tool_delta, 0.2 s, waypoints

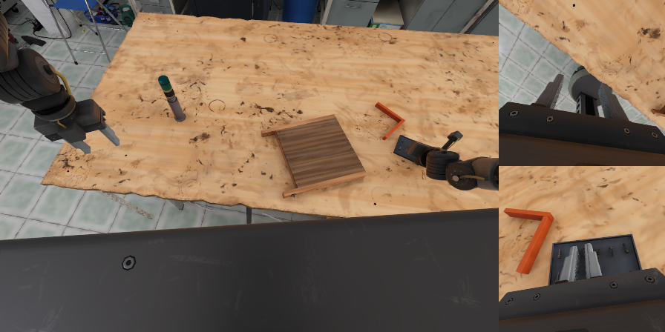R 643 701 429, 33 62 71, 90 0 -43, 12. L -373 459 284, 0 100 0, 95 0 33, 60. Base. Camera 728, 0 90 44, 100 0 0

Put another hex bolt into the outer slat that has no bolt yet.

R493498505500500500500 L500500500 B500500500
